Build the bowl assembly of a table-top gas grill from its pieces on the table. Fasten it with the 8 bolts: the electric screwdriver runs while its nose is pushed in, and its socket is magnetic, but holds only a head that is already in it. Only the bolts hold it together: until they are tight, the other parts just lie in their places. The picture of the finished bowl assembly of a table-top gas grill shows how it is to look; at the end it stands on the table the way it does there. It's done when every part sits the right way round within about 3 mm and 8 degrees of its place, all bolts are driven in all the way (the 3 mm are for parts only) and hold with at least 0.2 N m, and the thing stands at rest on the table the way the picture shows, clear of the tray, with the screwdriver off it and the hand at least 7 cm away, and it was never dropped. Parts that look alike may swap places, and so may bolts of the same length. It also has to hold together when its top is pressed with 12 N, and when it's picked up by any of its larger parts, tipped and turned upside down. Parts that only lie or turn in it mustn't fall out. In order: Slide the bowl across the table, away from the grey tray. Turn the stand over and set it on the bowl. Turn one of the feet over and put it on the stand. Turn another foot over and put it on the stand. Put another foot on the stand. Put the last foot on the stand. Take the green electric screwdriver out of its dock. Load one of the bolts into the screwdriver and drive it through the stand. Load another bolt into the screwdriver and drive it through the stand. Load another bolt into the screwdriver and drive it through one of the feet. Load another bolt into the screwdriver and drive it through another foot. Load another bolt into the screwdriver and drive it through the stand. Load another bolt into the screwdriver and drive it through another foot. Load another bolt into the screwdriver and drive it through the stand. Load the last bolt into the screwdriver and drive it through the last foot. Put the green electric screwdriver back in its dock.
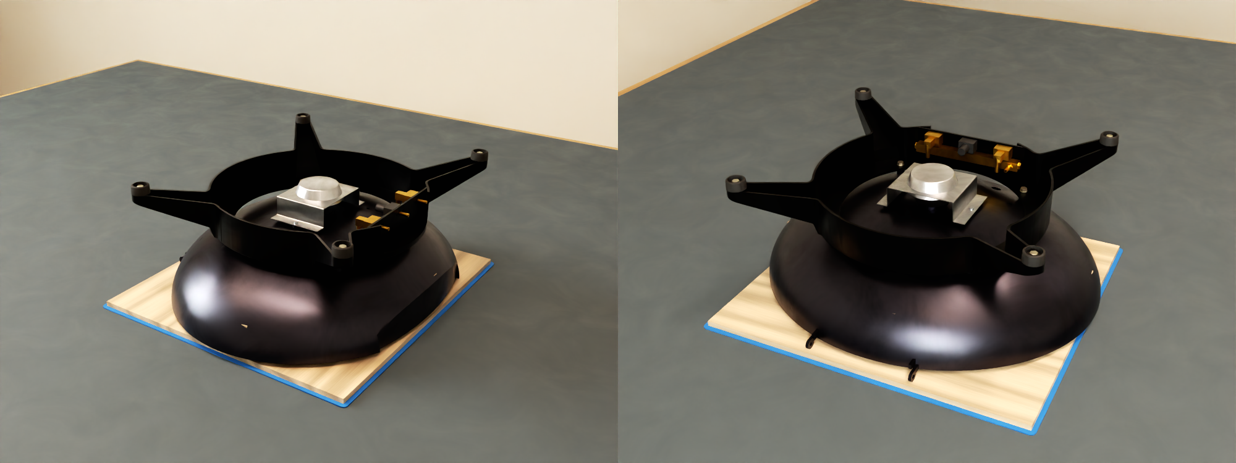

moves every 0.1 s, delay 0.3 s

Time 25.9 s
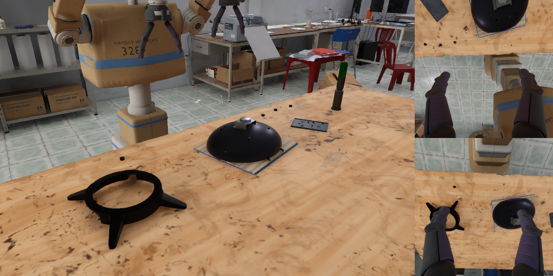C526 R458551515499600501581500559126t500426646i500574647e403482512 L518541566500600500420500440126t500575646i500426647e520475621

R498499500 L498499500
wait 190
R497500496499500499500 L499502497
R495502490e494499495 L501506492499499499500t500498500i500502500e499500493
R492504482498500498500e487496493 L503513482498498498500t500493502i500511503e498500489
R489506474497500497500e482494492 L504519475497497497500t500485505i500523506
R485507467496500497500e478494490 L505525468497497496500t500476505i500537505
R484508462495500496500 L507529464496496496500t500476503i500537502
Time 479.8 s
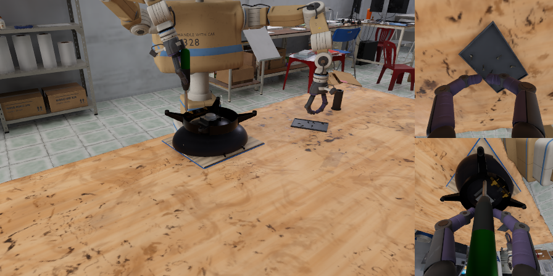C526 R477577522534594493516502599026t500479646i500521646e404499553 L614626561501600500412501452006t500512630i500489631e614529608

R500512503
R499509502
R499505502
R499502501
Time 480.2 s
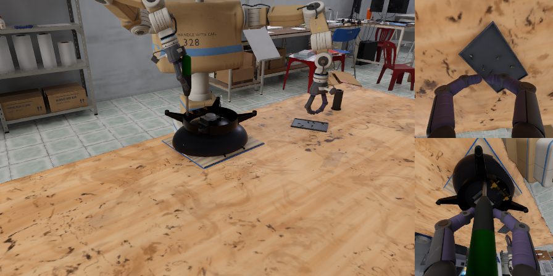C526 R478582523534594493515502599026t500479646i500521646e405501551 L614626561501600500412501452006t500512630i500489631e614529608

hold
hold
R499498501
hold
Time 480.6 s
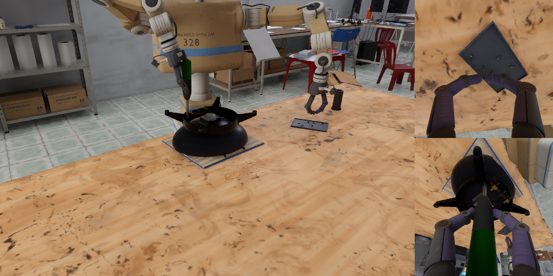C526 R478586523534594493516502599026t500479646i500521646e405503550 L614626561501600500412501452006t500512630i500489631e614529608

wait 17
Ri500462480
R500498500
R500499499
R499500500
R499501501
hold
R499500501
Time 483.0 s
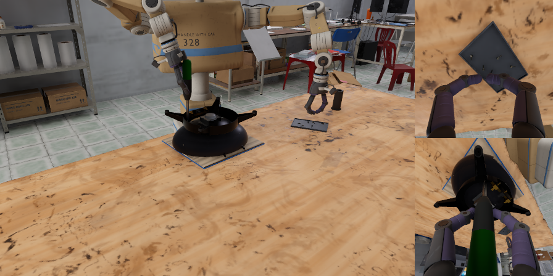C526 R478586523534594493516502599026t500479646i500521646e405504550 L614626561501600500412501452006t500512630i500489631e614529608

hold
hold
hold
hold
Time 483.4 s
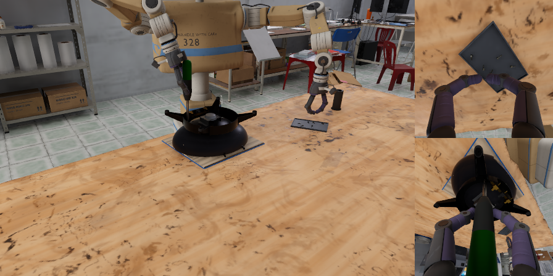C526 R479586523534594493516502599026t500479646i500521646e405504549 L614626561501600500412501452006t500512630i500489631e614529608

hold
hold
hold
hold
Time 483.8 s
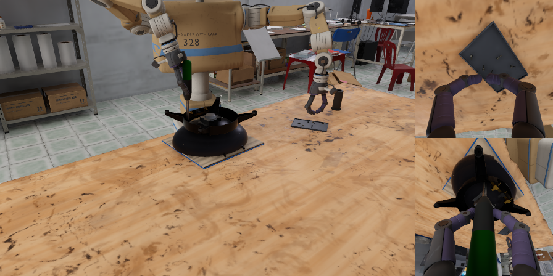C526 R478586523534594493516502599026t500479646i500521646e405504549 L614626561501600500412501452006t500512630i500489631e614529608

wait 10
R498499502
R498497502
hold
R499496502
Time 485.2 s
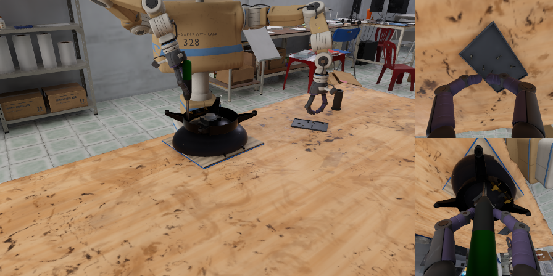C526 R478586523534594493516502599026t500479646i500521646e405504549 L614626561501600500412501452006t500512630i500489631e614529608

R499497502
R499498502
R499500501
R499500501
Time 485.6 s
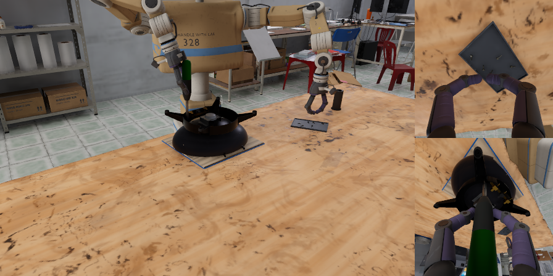C526 R478586523534594493516502599026t500479646i500521646e405504550 L614626561501600500412501452006t500512630i500489631e614529608

R499501501
hold
hold
hold
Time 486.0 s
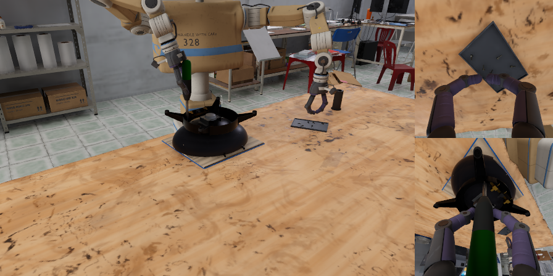C526 R478586523534594493516502599026t500479646i500521646e405504550 L614626561501600500412501452006t500512630i500489631e614529608

R499500501
hold
hold
hold
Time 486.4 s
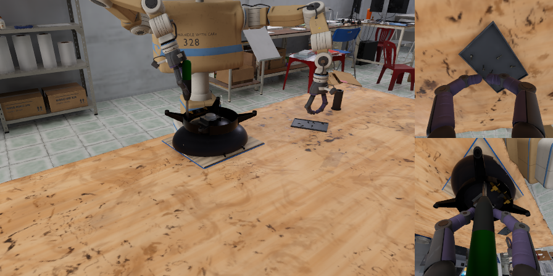C526 R478587523534594493516502599026t500479645i500521646e405504550 L614626561501600500412501452006t500512630i500489631e614529608

hold
hold
hold
hold
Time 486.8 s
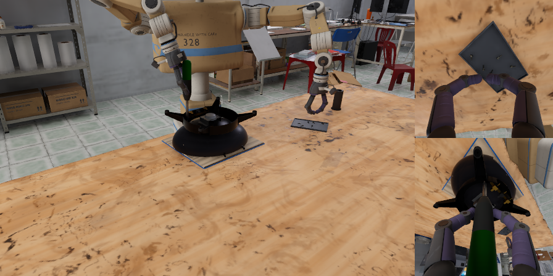C526 R478587523534594493516502599026t500479645i500521646e405504550 L614626561501600500412501452006t500512630i500489631e614529608

hold
hold
hold
hold
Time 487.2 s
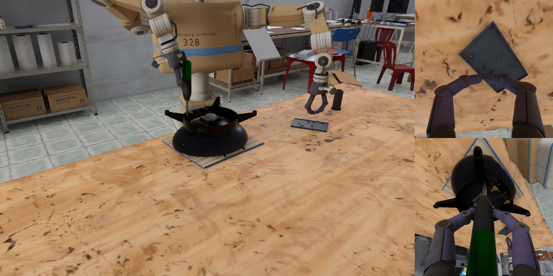C526 R478587523534594493516502599026t500479645i500521646e405504550 L614626561501600500412501452006t500512630i500489631e614529608

hold
hold
hold
hold
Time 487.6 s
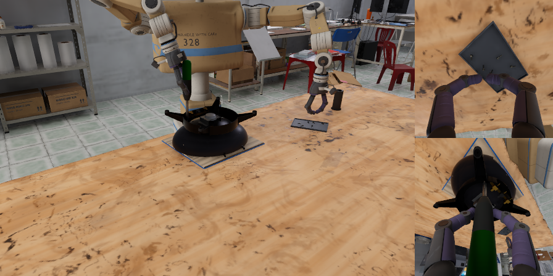C526 R478587523534594493516502599026t500479645i500521646e405504550 L614626561501600500412501452006t500512630i500489631e614529608

R499498501
R498496501
hold
R500497501
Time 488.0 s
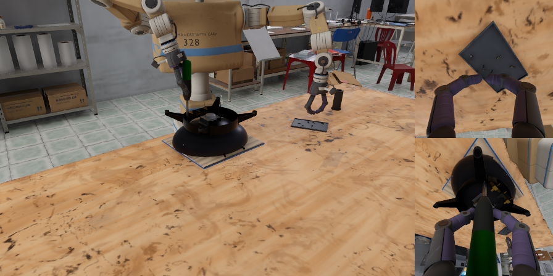C526 R478587523534594493516502599026t500479645i500521646e405504550 L614626561501600500412501452006t500512630i500489631e614529608

R500498501
R500499500
R500500501
R500501501
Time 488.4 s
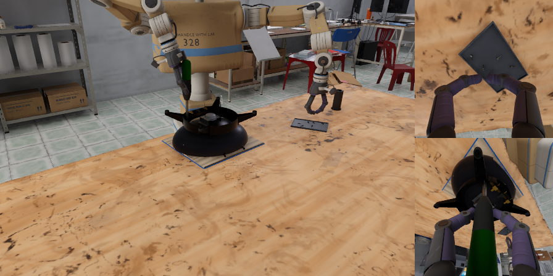C526 R478586523534594493516502599026t500479646i500521646e405504550 L614626561501600500412501452006t500512630i500489631e614529608

hold
hold
hold
hold
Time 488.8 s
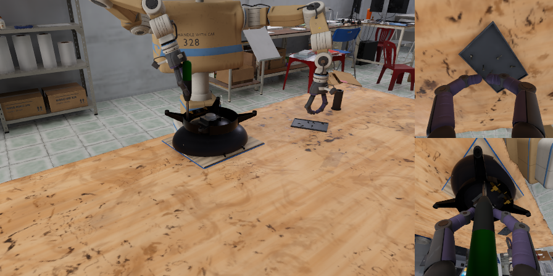C526 R478587523534594493516502599026t500479646i500521646e405504549 L614626561501600500412501452006t500512630i500489631e614529608

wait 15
R499498502
R499499502
R499500501
hold
R499499501
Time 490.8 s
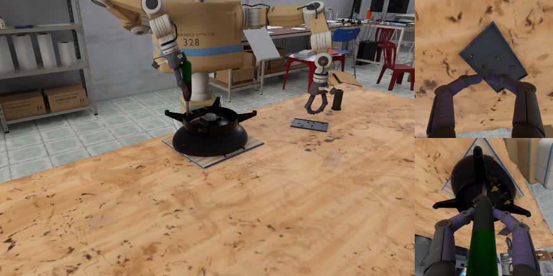C526 R478587523534594493516502599026t500479646i500521646e405504549 L614626561501600500412501452006t500512630i500489631e614529608

hold
hold
hold
hold
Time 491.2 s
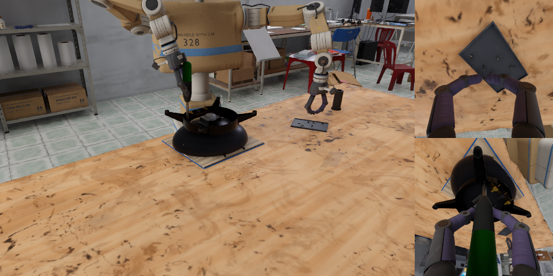C526 R478588523534594493516502599026t500479646i500521646e405505549 L614626561501600500412501452006t500512630i500489631e614529608

hold
hold
hold
R499499501
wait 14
R499500501e503499500
R499501501
R499502501
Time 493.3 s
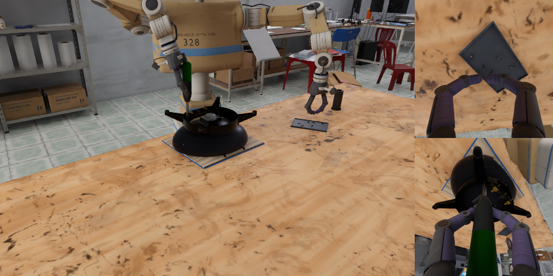C526 R478588523534594493516502599026t500479646i500521646e405505549 L614626561501600500412501452006t500512630i500489631e614529608

R499503501
hold
hold
R498502501
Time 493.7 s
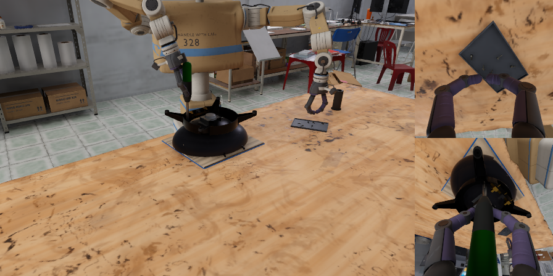C526 R478588523534594493516502599026t500479645i500521646e405504549 L614626561501600500412501452006t500512630i500489631e614529608

hold
hold
R499502501
hold
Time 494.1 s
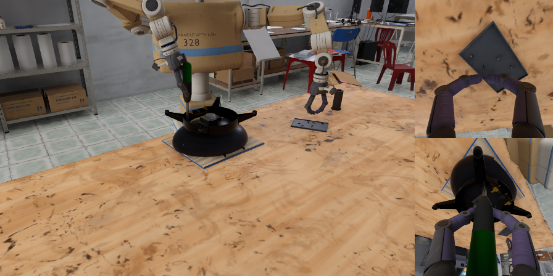C526 R478589523534594493516502599026t500479645i500521646e405505549 L614626561501600500412501452006t500512630i500489631e614529608

R498502501
R497502502
R496502502
R496502501
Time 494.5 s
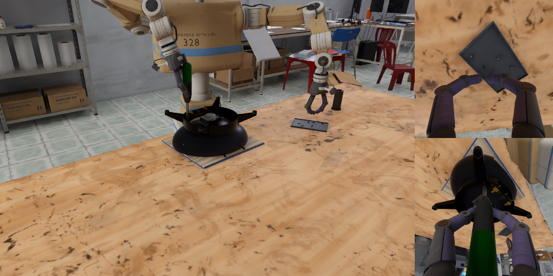C526 R478589523535594493516502599026t500479645i500521646e405505549 L614626561501600500412501452006t500512630i500489631e614529608

R496502501t500527487
R496503502
R496503502
R495503502t500527488
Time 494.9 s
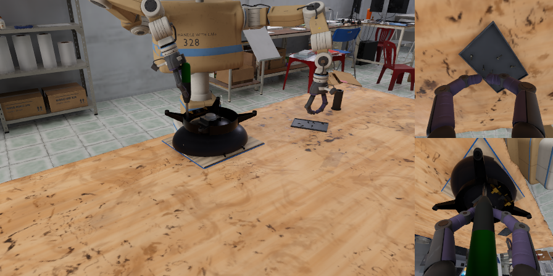C526 R478589523535593493515502599026t500479645i500521646e404505549 L614626561501600500412501452006t500512630i500489631e614529608

hold
hold
hold
hold
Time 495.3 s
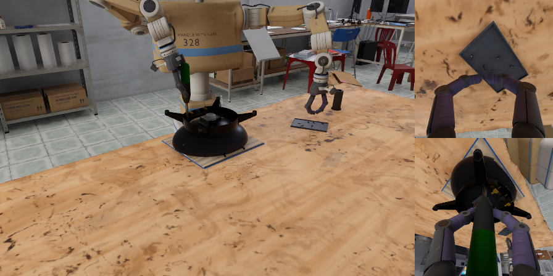C526 R477589523536593493515502599026t500479645i500521646e403505549 L614626561501600500412501452006t500512630i500489631e614529608

R496503501
hold
hold
hold
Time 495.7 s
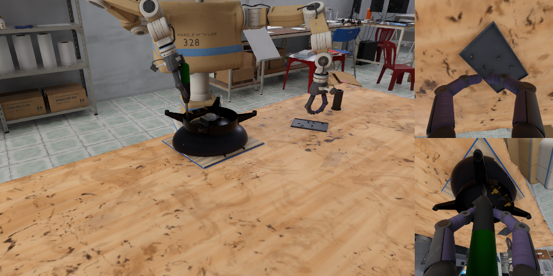C526 R477589523536593493515502599026t500479645i500521646e403505549 L614626561501600500412501452006t500512630i500489631e614529608

R496503502 L499498501
hold
hold
hold
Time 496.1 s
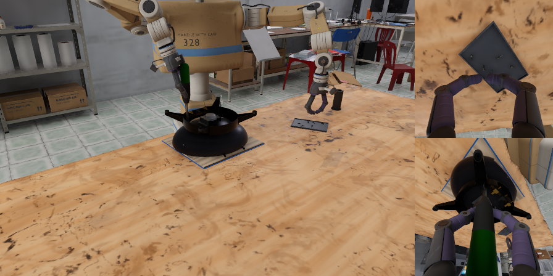C526 R477589523536593493515502599026t500479645i500521646e403506549 L614626561501600500412501452006t500512630i500489631e614529608

hold
hold
hold
hold
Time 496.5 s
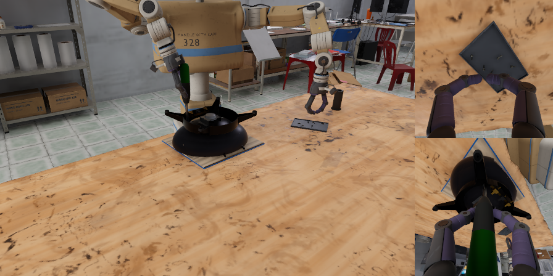C526 R477590523536593493515502599026t500479645i500521646e403506549 L614626561501600500412501452006t500512630i500489631e614529608

hold
hold
hold
hold
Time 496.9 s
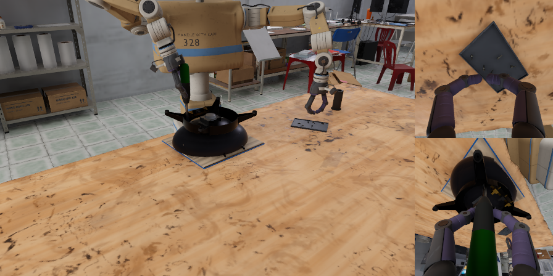C526 R477590523536593493515502599026t500479645i500521646e403506549 L614626561501600500412501452006t500512630i500489631e614529608

hold
hold
hold
hold
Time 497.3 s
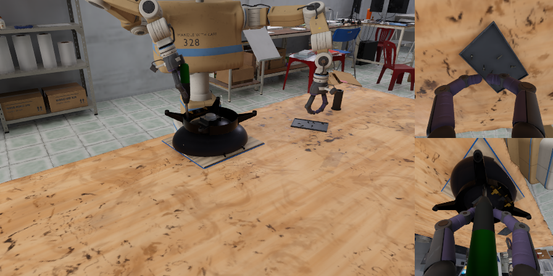C526 R477590523536593493515502599026t500479645i500521646e403506549 L614626561501600500412501452006t500512630i500489631e614529608

hold
hold
hold
hold
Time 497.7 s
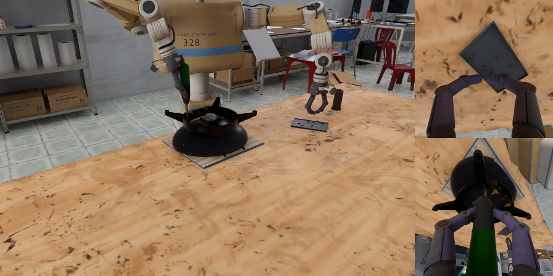C526 R477590523536593493515502599026t500479645i500521646e403506549 L614626561501600500412501452006t500512630i500489631e614529608

hold
hold
hold
hold
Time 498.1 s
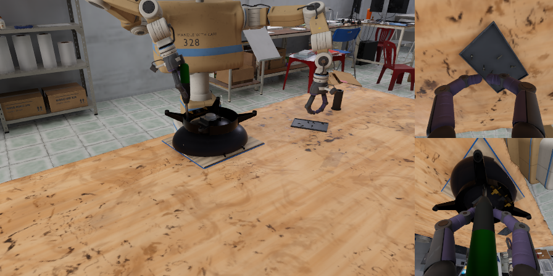C526 R477590523536593493515502599026t500479645i500521646e403506549 L614626561501600500412501452006t500512630i500489631e614529608

hold
hold
hold
hold
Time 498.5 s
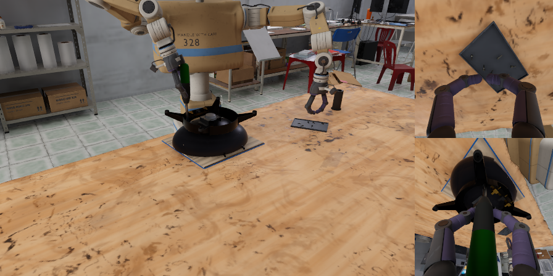C526 R477590523536593493515502599026t500479645i500521646e403506549 L614626561501600500412501452006t500512630i500489631e614529608

hold
hold
hold
hold
